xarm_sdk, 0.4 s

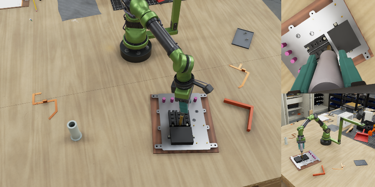R 513 75 181, 10 15 -98, 83 -56 0, 39. Camera 1047 -240 1033, -59 15 -79, 24 97 0
arm.set_servo_cartesian([512.8, 75.0, 181.2, 179.9, -10.1, 56.2])
arm.set_gripper_position(351)

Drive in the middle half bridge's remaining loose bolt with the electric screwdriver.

arm.set_servo_cartesian([510.6, 71.9, 205.2, 179.7, -10.1, 56.2])
arm.set_gripper_position(272)
